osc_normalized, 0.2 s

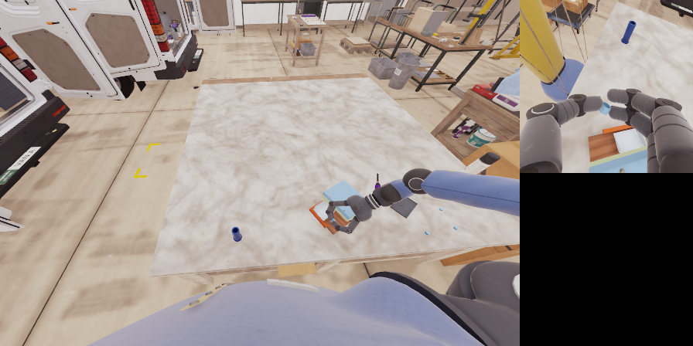R 430 -356 197, -6 68 -73, 96 24 14, 7, tips 0 -17 159, 15 10 158, -15 15 160. Base. Head -4 51. Camera 129 -15 955, 62 -4 -78, -7 -100 -1

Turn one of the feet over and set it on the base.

[0.042, -0.180, 0.144, 0.251, -0.022, 0.112, 1.00, 0.000, 0.000, 0.000, 0.000, 0.000, 0.000, 0.000, 0.000, 0.000, 0.000, 0.000, 0.000, 0.000, 0.000]
